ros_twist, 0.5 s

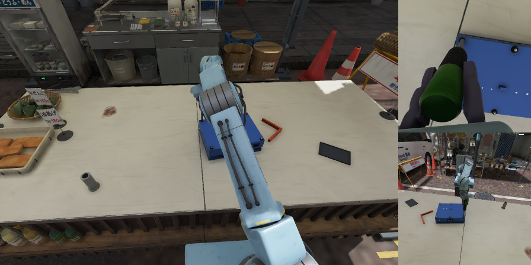R 799 111 258, 32 11 -94, 50 -86 6, 30. Base. Camera 20 180 807, 69 -4 -72, -6 -100 0

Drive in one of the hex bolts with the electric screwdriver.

twist: {linear: {x: -0.011, y: 0.000, z: -0.001}, angular: {x: 0.00, y: -0.08, z: 0.00}}
gripper: {position: 0.000}
cmd_vel: {linear: {x: 0.000, y: 0.000}, angular: {z: 0.000}}
